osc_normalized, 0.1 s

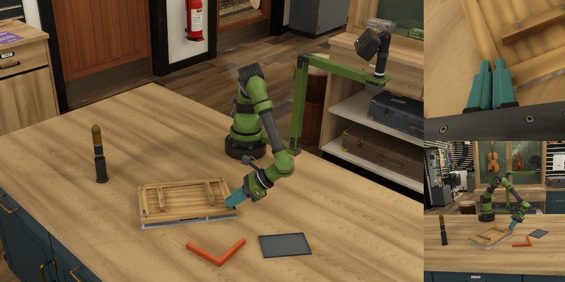R 355 251 60, 53 -54 -65, -72 -69 -2, 6. Camera 1329 1145 1051, -61 -61 -50, -71 70 0

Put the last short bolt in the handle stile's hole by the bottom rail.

[0.000, 0.001, -0.006, 0.000, 0.000, 0.000, 1.00]
